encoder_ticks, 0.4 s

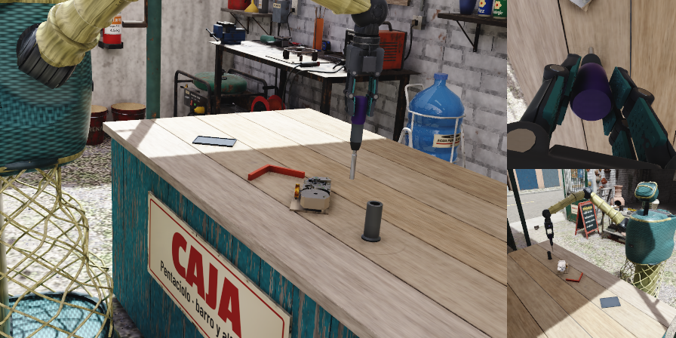R joints 147 41 8 81 -41 -69 104, 778 -585 313, 1 0 -100, 97 -24 0, 35. Torso joints 589. Base. Camera -15 -1999 643, 33 89 -30, 94 -33 6
3719,2514,2139,2967,1577,1264,3231,35,589,0,0,2048

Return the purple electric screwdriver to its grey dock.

3703,2501,2103,2907,1615,1257,3368,25,589,0,0,2048
